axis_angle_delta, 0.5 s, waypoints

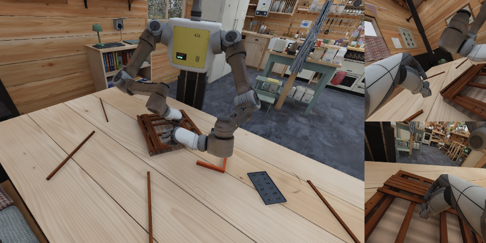R 428 21 42, -29 -17 -94, -56 82 3, 1, tips 18 38 123, 19 64 124, 7 47 74, -11 44 66. L 680 79 135, -13 -68 -72, -20 73 -66, 0, tips 18 -39 122, 19 -63 124, 6 -47 80, -11 -44 71. Base. Camera 1174 251 605, -80 -19 -57, -29 95 9

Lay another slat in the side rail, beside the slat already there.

right position: 0.0 0.0 0.2; gripper: 0.4; thumb: 0.0 -0.2 0.0; index: 0.0 0.2 0.0; middle: 0.0 0.0 0.5; ring: 0.1 -0.1 0.6
left position: 0.0 0.0 0.0; gripper: 0.0; thumb: 0.0 0.1 0.0; index: 0.0 0.0 0.0; middle: 0.0 0.0 0.0; ring: 0.0 0.0 0.0
base: 0.0 0.0 0.0
